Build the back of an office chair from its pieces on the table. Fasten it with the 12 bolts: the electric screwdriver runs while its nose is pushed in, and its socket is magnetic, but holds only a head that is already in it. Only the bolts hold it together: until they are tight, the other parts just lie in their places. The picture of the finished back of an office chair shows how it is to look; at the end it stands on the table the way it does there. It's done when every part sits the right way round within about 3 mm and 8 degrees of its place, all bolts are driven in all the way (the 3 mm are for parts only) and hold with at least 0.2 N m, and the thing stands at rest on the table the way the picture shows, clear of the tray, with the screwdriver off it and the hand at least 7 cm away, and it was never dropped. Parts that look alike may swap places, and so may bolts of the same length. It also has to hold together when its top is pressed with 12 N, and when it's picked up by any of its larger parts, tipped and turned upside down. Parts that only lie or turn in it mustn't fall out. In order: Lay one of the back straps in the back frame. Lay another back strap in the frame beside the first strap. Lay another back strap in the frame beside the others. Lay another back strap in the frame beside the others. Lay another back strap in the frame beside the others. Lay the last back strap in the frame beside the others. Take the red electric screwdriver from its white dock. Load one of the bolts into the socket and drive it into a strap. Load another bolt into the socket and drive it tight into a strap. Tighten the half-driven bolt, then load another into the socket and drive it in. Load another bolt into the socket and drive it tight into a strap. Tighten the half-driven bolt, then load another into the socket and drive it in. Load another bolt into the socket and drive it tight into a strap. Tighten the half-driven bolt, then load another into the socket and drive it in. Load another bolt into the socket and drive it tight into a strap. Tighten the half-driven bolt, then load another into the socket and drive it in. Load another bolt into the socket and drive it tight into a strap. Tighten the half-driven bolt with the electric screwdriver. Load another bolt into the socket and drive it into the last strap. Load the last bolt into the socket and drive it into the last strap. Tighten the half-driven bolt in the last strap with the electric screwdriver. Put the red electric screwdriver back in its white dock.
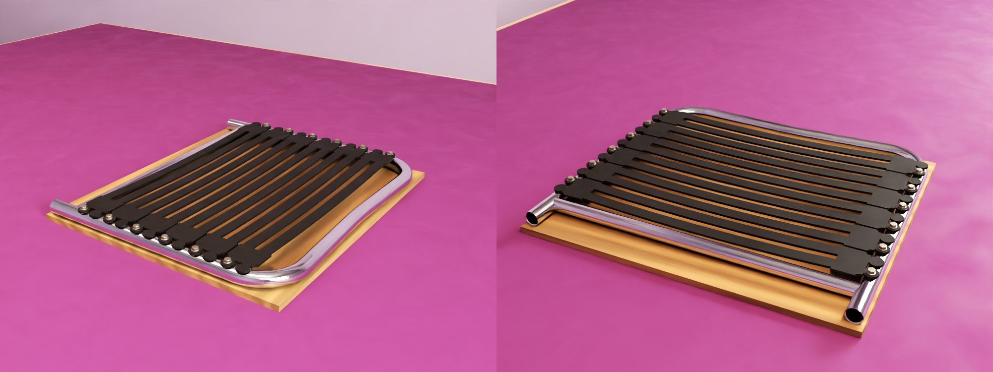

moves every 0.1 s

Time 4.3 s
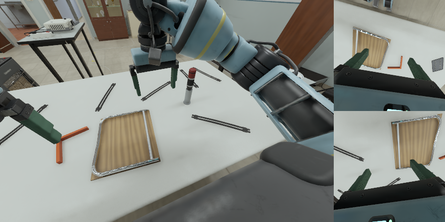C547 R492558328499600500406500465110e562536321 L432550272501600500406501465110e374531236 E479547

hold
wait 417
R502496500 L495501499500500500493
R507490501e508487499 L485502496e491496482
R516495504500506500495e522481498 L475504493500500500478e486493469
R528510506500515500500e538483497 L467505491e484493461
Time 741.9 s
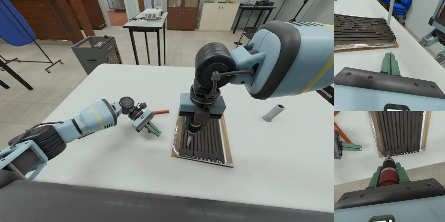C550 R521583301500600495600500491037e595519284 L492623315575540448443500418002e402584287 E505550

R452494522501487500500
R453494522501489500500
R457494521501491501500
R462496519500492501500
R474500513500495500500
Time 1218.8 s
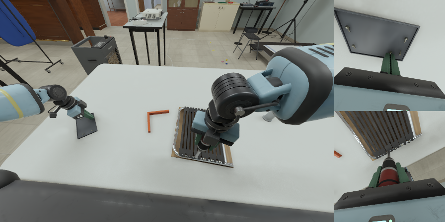C550 R532593289499600497590500457037e605515277 L391632349523597512454500589002e369549272 E505550

hold
hold
R500502500
R500500500
R501499500
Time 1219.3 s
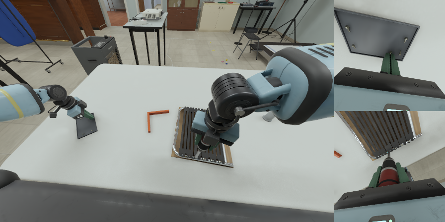C550 R532592289499600497591500457037e605515277 L391632349523597512454500589002e369549272 E505550

hold
hold
hold
hold
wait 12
R496493502500499500500 L501494500500498501500
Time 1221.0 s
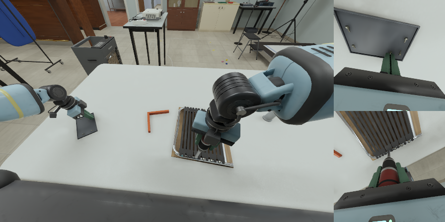C550 R532592289498600497591500458037e606515277 L391632349523597512453500588002e369549272 E505550

R491484505500498500500 L503484499499496502500
R480480512500494500500 L513481495496489506500
R471485518500490500500 L524488489492480510500
R465490521500487500500 L533495487489474513500
R464492523500484501500 L536499486484469514500
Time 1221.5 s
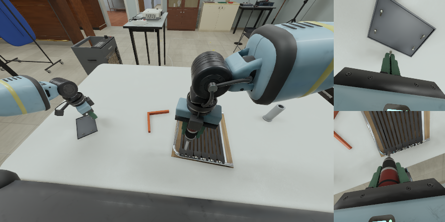C550 R519585297499600496596500473037e595513282 L402626344504600503427501569002e370544275 E505550

R464492523500482501500 L537501484481465514500e533494537
R464491523501482500500 L537500483478462513500
R462490523501482500500 L538500483477461510500
R461492523500483501500 L539500482475462506500
R464493522500485501500 L540499483475462502500e533514523
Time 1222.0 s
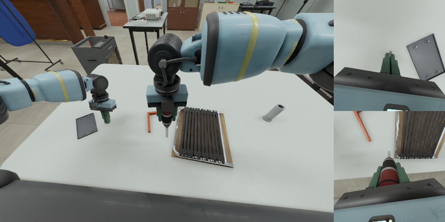C550 R499581310500600495600500506037e574516290 L423626335499592460400501505002e390545292 E505550

R473497517501490500500e470503504 L543499484475462498500
R484500511501495500500 L544498485476462495500
R493499505 L548497486476461491500
R499501501 L550499486478462488500
L553497488481464486500
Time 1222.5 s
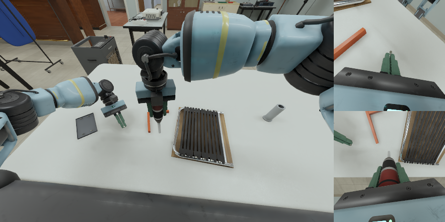C550 R493581314500600496599500513037e565518291 L448624327547564440421500438002e397556296 E505550

L555497488484468486500e481529482
L554499487490477489500
R500498500 L552500487495486493500e495523489
L550500488499494496500
L549502486
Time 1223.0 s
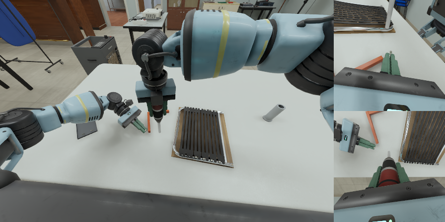C550 R493581314500600496599500513037e565517291 L476624320572548449443499418002e394568290 E505550

L545501487
L539500489
L527498492
L515496495
L506497498
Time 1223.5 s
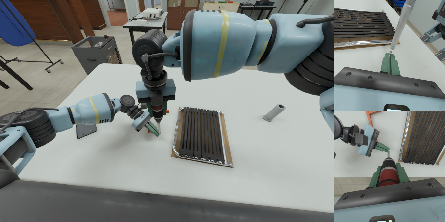C550 R493581314500600496599500513037e565518291 L492623316572548450443500418002e400571293 E505550

L501499500
L500500500
hold
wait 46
R500501500
R500505500
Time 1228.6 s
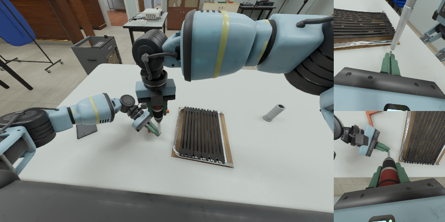C550 R493581314500600496599500513037e565518291 L492623316572548450443500418002e400571293 E505550

R500507500
R500506500 L500499500
R499504500500503500500
R499502499500510500500
R499500500500516500500
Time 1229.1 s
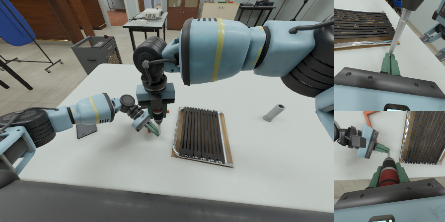C550 R492584314500600496600500507037e565519292 L492623316572548450443500418002e400571293 E505550

R499499500500518501500 L500500500
R499499500500519501500
R499499500500519500500
R499499500500519500500e499493498
R500499500500519501500
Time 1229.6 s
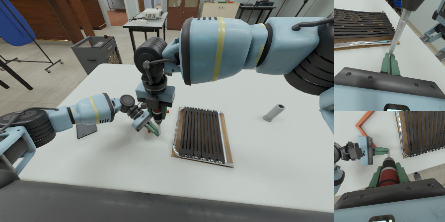C550 R492585314499600496596500472037e565517291 L492623316572548450443500418002e400571293 E505550

R500499500500519500500
R500499500500518500500
R499498500500518500500
R499498500500519500500
R499499500500519500500
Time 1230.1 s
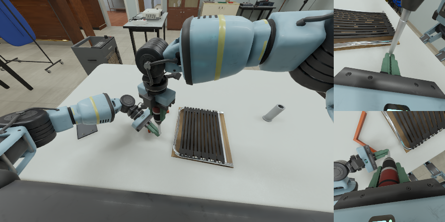C550 R492585315497600497580500440037e565515290 L492624316572548450443500418002e400571293 E505550

R500499500500518500500
R500499500500518500500
R500498500500519500500
R499498500500516500500
hold
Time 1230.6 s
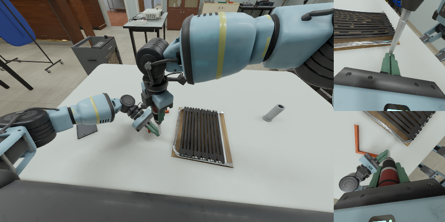C550 R492585315497600498556500417037e564513290 L492624316572548450443500418002e400571293 E505550

R500499500500502500500
hold
hold
hold
hold
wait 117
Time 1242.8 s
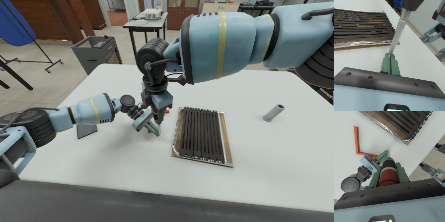C550 R492585315496600498554500416037e564513290 L492624316572548450443500418002e400571293 E505550

L500500500500500500515
L500500500500500500507
hold
hold
R500498500
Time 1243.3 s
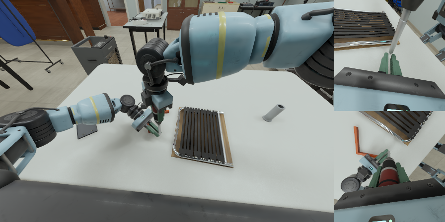C550 R492585315496600498554500416037e564513290 L492624316572548450443500418008e400571293 E505550

R500493500
R500488500 L499500500
R506488505 L490500503
R515492511 L478499506
R525498520500497500500 L466499510
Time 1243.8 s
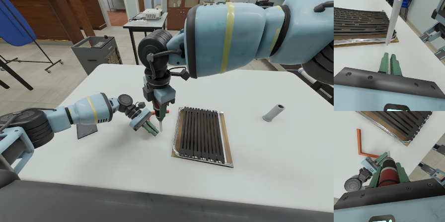C550 R495581317496600498554500416037e567512289 L487624317572548450443500418008e398571292 E505550

R533501527500493500500 L457499513e483493494
R537503530500491500500e521508500 L451499515
R538503530500489500500 L449498515500499501500
R537502530500488500500 L451498516502495503500
R538503530500487500500 L450500517504490507500
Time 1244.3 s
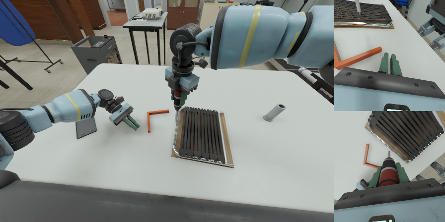C550 R514581332497600497568500427037e578516289 L462622325573550453446500416008e388566287 E505550

R538503530500487500500 L450501519507482513500e468479479
R539503531501487500500 L448502521508475519500
R538503530501487500500 L447503521507470524500
R538505531500487499500 L446506520505466528500
R538503531500488499500 L445504520502464530500
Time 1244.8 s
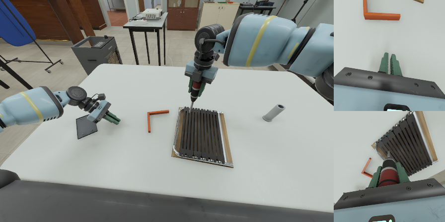C550 R535585349498600497584500446037e583523290 L434624336561579493491499400008e371555274 E505550

R536503529500489500500 L444503519499464530500
R531504525501492500500 L444501517494464529500e497479500
R523506520501494500500 L444501515490464528500
R513508512 L443500513487465526500
R504507506 L443499512485467523500
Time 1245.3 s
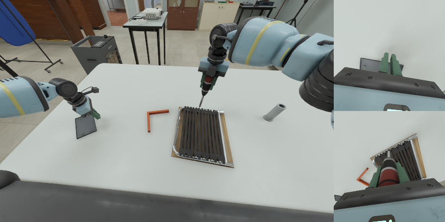C550 R550587361498600497591501458037e581529291 L403624345511599506555499416008e370544274 E505550

R500506501 L448500510485472518500e523497526
L454501509487478514500
L468505506491486509500
L482510502495493504500
L492506501
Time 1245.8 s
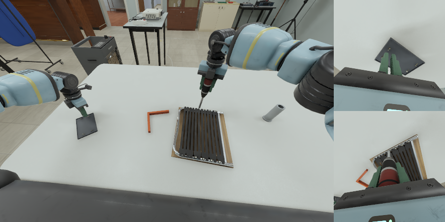C550 R550591361498600497591500458037e581530292 L383627350490599487580500440008e380547284 E505550

L498502500499500501500
hold
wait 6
L500500500
hold
hold
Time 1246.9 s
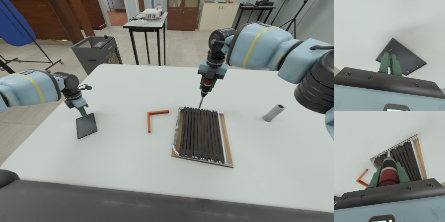C550 R550590361498600497591500458037e581530292 L382628350489598486580500440008e380547285 E505550

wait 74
L500502500
R499499499 L499507500
R499499498 L499512499
L500512499
R500499500 L500508500
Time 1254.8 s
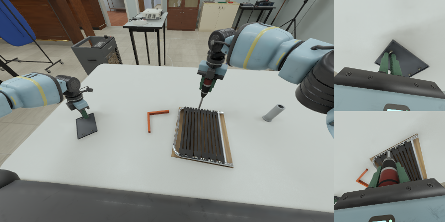C550 R549590361498600497591500458037e581530292 L382632349489598486580500440008e381549286 E505550

R500501500
R500502500 L500501500500500500492
R500501500
R500500500
R500500500
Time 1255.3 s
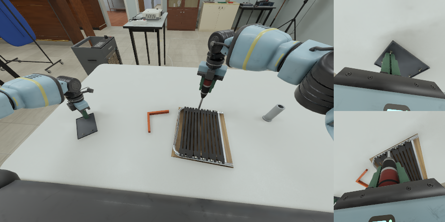C550 R549591361498600497591500458037e581531292 L382632350489598486580500441002e381550286 E505550

hold
hold
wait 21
R500499500
R501499500
hold
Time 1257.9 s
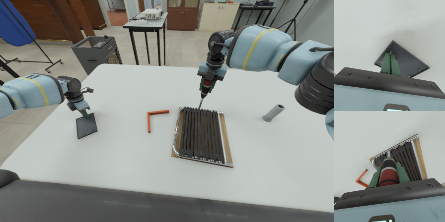C550 R550592361498600497591500458037e581531292 L382632350489598486580500441002e381550286 E505550

R501500500
R500501500
R500501500
R499501500
R500503500
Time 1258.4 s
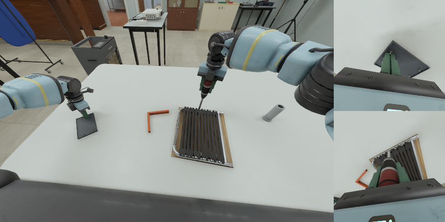C550 R550592361498600497591500457037e581531292 L382632350489598486580500441002e381550286 E505550

R500504500
hold
R500504500
hold
hold
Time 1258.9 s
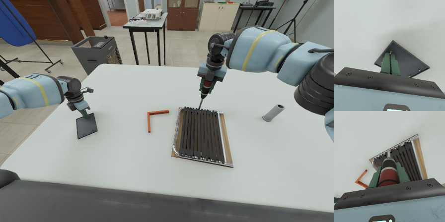C550 R550593361498600497591500457037e582531292 L382632350489598486580500441002e381550286 E505550

hold
hold
hold
hold
hold
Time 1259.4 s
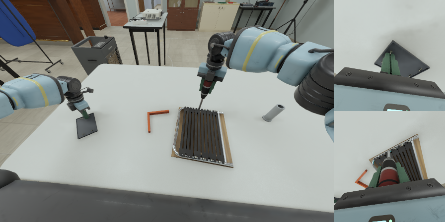C550 R550593361498600497591500457037e582531292 L382632350489598486580500441002e381550286 E505550

hold
hold
R500502500
R500500500
hold
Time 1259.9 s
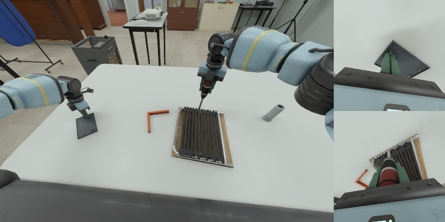C550 R550592361498600497591500458037e582531292 L382632350489598486580500441002e381550286 E505550

hold
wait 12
R500502500
R500503500
R500504500
R500505500
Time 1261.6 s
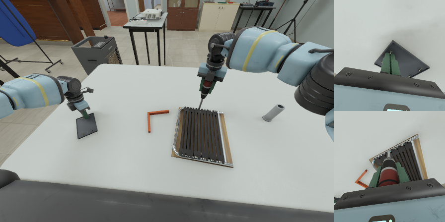C550 R550593361498600497591501457037e582532292 L382632350489598486580500441002e381550286 E505550

hold
hold
hold
hold
hold
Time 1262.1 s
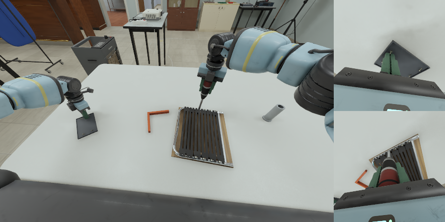C550 R550593361498600497591501458037e582532292 L382632350489598486580500441002e381550286 E505550

hold
hold
hold
hold
hold
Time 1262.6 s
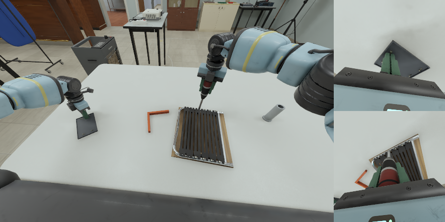C550 R550593361498600497591501458037e582532292 L382632350489598486580500441002e381550286 E505550

R500503500
hold
hold
R500503500
hold
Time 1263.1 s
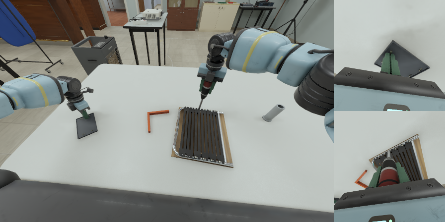C550 R550593361498600497591501458037e582532292 L382632350489598486580500441002e381550286 E505550

hold
R500503500
hold
hold
R500504500
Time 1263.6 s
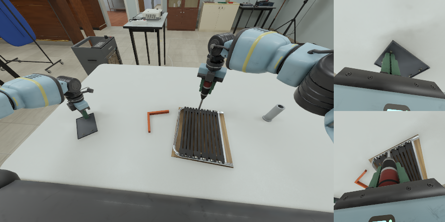C550 R550594361498600497591501458037e582532292 L382632350489598486580500441002e381550286 E505550

hold
R499503500
hold
R500503500
hold
